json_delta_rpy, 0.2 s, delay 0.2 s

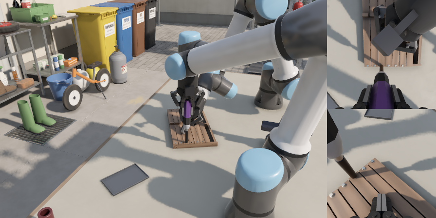R 382 60 812, 22 59 -77, 94 -34 1, 0. L 354 129 946, 1 -3 -100, -90 -44 0, 27. Camera 72 1046 1454, 34 -82 -47, -93 -38 -2

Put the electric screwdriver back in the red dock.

{"left": {"grip": 0.21}}
